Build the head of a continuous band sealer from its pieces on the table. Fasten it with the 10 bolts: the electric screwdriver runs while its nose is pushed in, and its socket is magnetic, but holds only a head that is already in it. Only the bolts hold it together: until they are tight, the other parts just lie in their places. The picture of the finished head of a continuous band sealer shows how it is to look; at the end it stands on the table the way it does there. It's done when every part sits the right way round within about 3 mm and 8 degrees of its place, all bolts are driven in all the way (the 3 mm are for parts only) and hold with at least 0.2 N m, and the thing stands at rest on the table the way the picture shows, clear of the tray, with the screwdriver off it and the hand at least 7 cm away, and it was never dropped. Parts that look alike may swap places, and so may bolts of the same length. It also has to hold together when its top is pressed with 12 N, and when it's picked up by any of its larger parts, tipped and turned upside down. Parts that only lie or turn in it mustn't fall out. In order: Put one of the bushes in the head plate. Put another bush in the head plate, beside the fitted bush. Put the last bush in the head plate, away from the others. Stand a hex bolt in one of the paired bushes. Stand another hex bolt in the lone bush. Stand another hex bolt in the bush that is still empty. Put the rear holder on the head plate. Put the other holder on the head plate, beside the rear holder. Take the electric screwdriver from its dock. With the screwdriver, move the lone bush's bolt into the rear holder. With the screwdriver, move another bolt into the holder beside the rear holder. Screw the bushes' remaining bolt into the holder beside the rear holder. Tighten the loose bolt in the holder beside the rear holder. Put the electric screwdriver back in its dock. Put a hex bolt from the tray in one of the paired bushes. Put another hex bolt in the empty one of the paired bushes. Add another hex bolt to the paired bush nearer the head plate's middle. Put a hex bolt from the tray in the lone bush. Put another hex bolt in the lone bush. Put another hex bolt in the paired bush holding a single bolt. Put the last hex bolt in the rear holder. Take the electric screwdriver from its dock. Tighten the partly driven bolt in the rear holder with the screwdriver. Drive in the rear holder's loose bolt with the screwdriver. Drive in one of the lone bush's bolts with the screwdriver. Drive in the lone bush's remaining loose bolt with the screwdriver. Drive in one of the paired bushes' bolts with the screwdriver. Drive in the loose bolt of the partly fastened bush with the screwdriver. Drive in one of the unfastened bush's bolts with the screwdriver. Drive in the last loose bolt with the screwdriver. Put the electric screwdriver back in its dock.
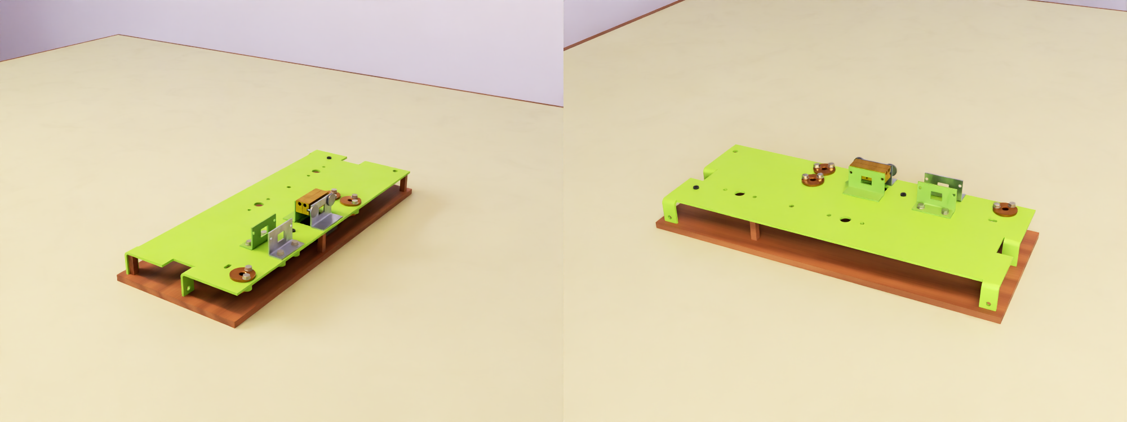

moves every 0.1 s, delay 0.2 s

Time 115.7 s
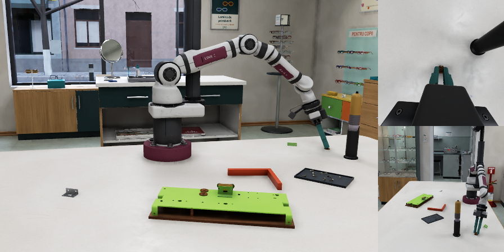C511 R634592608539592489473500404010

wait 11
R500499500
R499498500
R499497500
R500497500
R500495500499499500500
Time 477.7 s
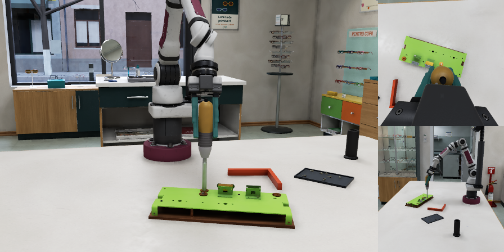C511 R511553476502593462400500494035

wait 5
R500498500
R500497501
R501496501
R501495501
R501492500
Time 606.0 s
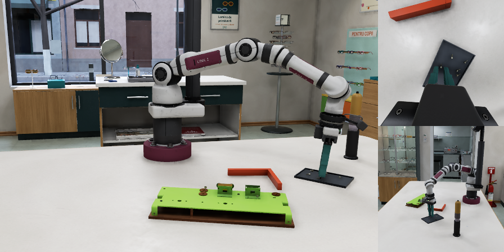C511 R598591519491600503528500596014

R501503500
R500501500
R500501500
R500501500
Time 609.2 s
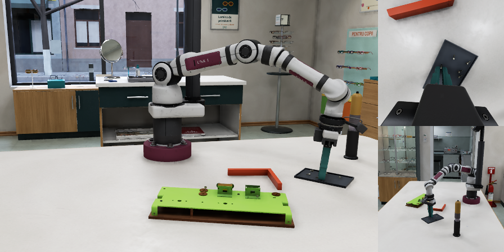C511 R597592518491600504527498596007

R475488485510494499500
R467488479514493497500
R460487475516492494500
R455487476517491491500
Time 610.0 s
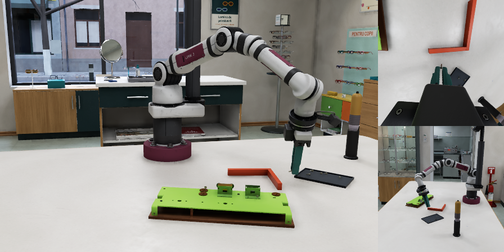C511 R569582502507592539503461592007

R454490476510496476500
R453489478507498474500
R453489478504500472500
R453492479500502471500
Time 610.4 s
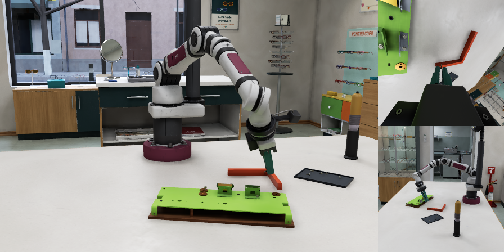C511 R550578492534578553482450585007

R454494478497503470500
R454494478493505469500
R455493478490507470500
R457494479487508472500
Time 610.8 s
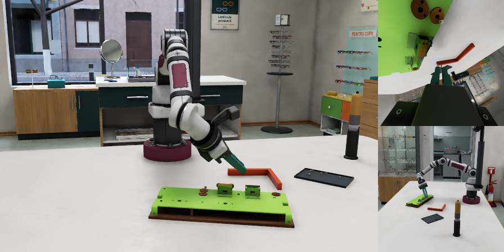C511 R530574483567557548467465588007

R461497480486508475500
R470504484488508481500
R479511490491506488500
R490515495494503494500
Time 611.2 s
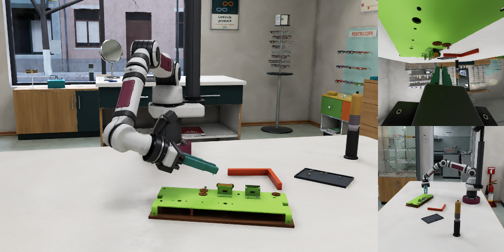C511 R514573475589536530471493595007

R497515498
R500512500499501500500
R501510501500501500500
R501507500
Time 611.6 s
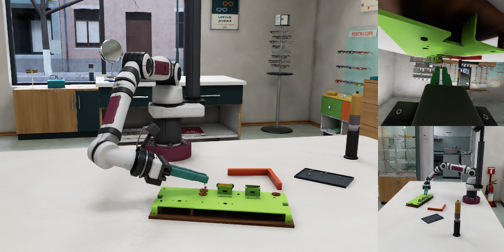C511 R512578474591532526473500596007

R501506500
R501504501
R501503501
hold
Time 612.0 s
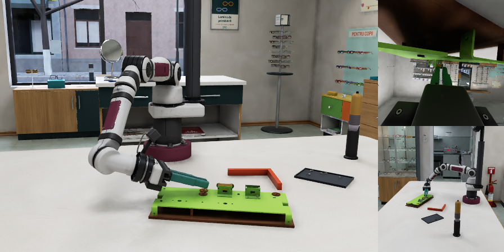C511 R512582474591532525474500597007

R500502500
R500501500
hold
hold
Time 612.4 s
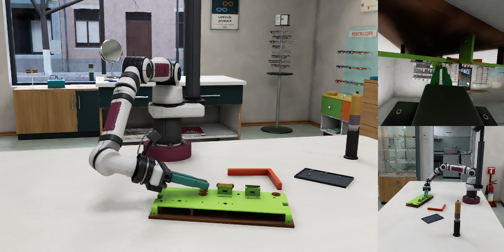C511 R512582474591532525474500597007

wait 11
R499501499
hold
R499502499
R499502500
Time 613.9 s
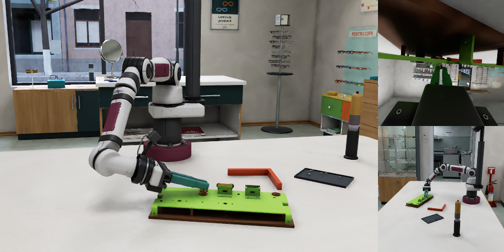C511 R512582474591532525474500597007

hold
hold
R500501500
R500502500
hold
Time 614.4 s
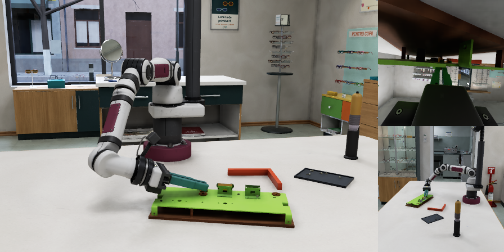C511 R512583474591532525474500597007

R500503500
R500504501
R500500500500500500500
hold
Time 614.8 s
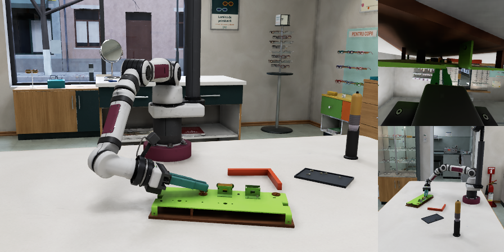C511 R512583474592531525474500597007

hold
hold
hold
hold
hold
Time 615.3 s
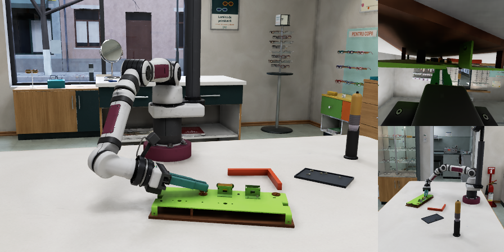C511 R512583474592531525474500597007

hold
R500501501
hold
R500502501500500501500
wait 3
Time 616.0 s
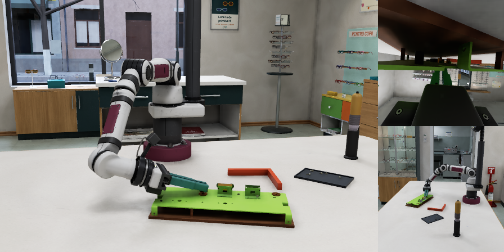C511 R512584474591532525474500597007

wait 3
R501499500
R501500500
hold
R500502499
hold
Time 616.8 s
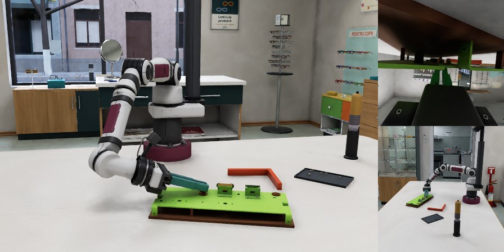C511 R512584474591532525474500597007

R500502500
hold
hold
hold
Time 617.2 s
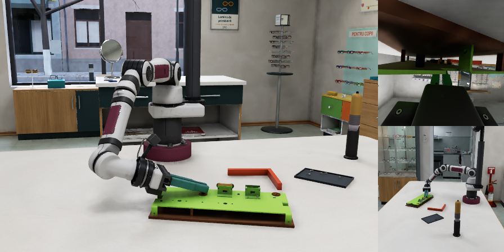C511 R512584474591532525474500597007

hold
hold
R500500500500500500514
R500500500500500500505
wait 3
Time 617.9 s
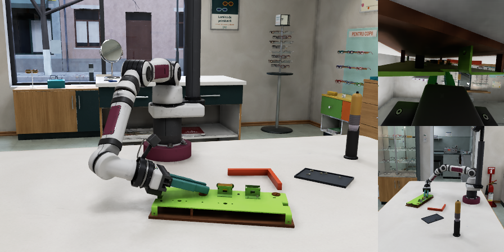C511 R512584474591532525474499597020

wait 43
R500499500
hold
R500497500
R500495501
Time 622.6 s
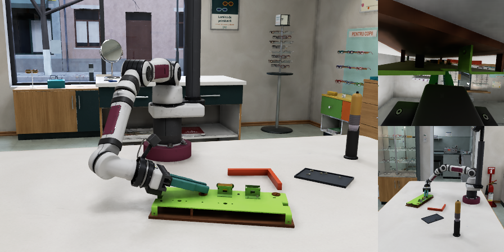C511 R512584474591532525474500597012

R500492501
R501488501
R505484502502498503500
R515482508507495509500
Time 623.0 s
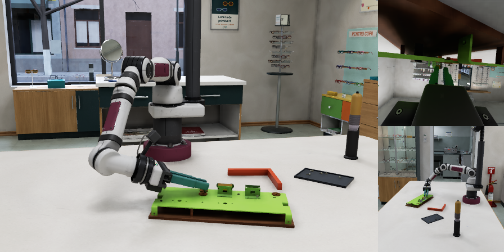C511 R512581474591532525474500597012

R526484515513493516500
R535490521516492522500
R541496524516491526500
R543499525513492529500
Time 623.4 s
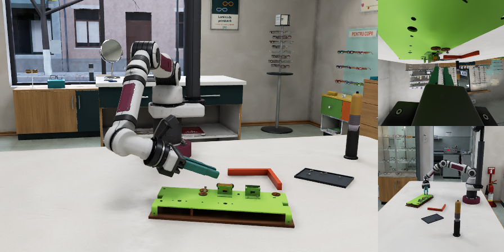C511 R520575478583543535469483594012

R542500525510494531500
R542501526507496532500
R542502526503497531500
R542503527499499530500
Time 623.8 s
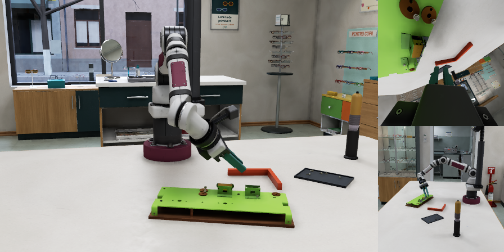C511 R539575490551568553476452584012

R542504527496501528518
R541504526493503526500
R541504525490504523500
R541503526487505521500
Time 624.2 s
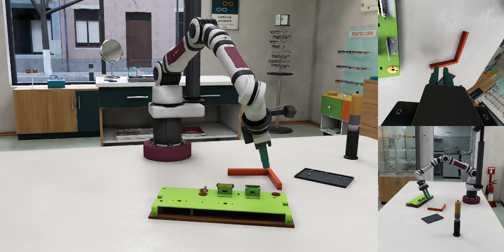C511 R555576500522583551494449586012

R541504528485506518500
R541506530484508515500
R541507532483509511500
R541507532483509508500
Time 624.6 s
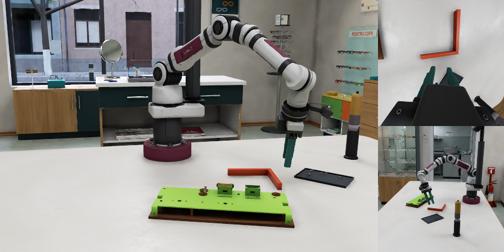C511 R574578513496595530516471594030

R538507529484509504500
R531508523487508502500
R522509516491506500500
R513509509495503499500
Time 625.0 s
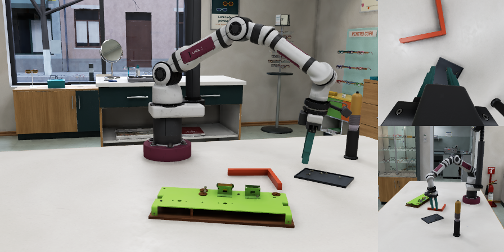C511 R589581525490599509529495596030

R508508505498502499500
R504507503499501499500
R502505501499501500500
R501503500
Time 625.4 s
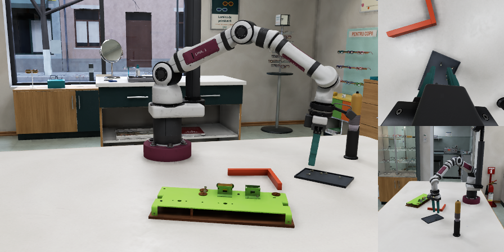C511 R593584528491599504532499595030

hold
hold
hold
hold
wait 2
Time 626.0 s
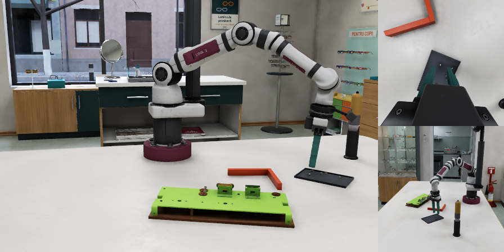C511 R594585528490599503532500595030

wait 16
R499502500500501499484
R499505499500503499500
R500508498500506500500
R500511498500507500500
R500511498499506500500
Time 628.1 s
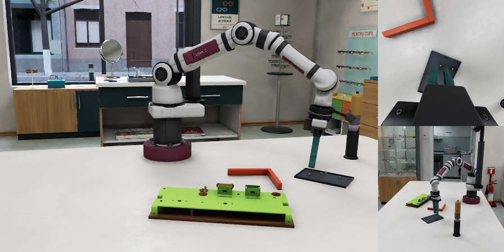C511 R593587528491600504536500593014

R500510499499504500500
R500509499500503500500
R500507500
R500505500
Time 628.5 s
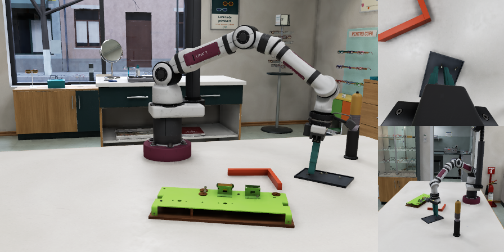C511 R593592527491600504543500590014

R500504501
R500503501
hold
R500502501
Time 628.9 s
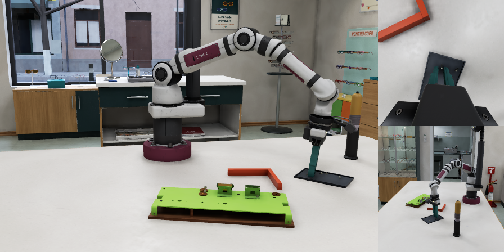C511 R593593527491600504543500590013

hold
R500502500500500500487
hold
hold
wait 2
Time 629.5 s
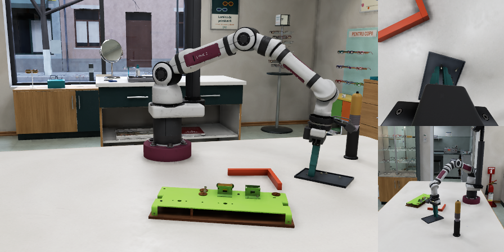C511 R593593527492600504543500590007

hold
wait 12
R498500499
R498498499
R498496499501500500500
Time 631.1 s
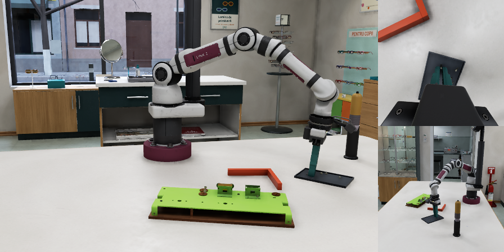C511 R593593527492600504543500590007

R496493497502499500500
R493490494504498499500
R484488487507496499500
R474488479511493498500
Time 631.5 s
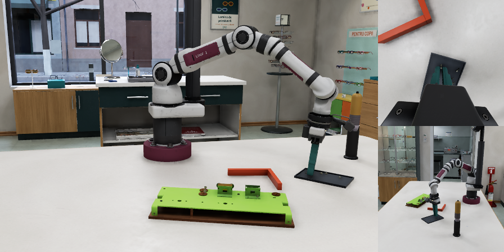C511 R592591526492599506542497591007

R466488474514492496500
R461488473516492493500
R459488472516492490500
R459488469515492486500
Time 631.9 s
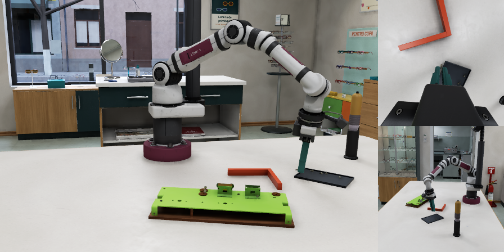C511 R578586516497597524531478592007

R457488468513493483500
R456488469512494481500
R456489471509495479500
R457492473507496476500
